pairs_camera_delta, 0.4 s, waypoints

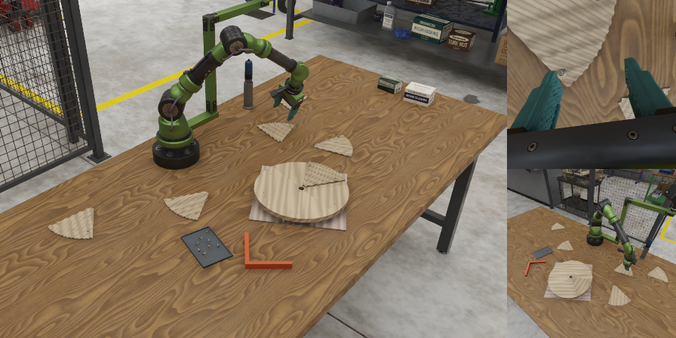R 118 -228 2086, -22 56 80, -66 -69 30, 68. Camera 1079, 2 -82 -57

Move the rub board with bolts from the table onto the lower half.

position x=-10 y=+1 z=+1 rotation rx=-3.4 ry=-7.6 rz=-15.0
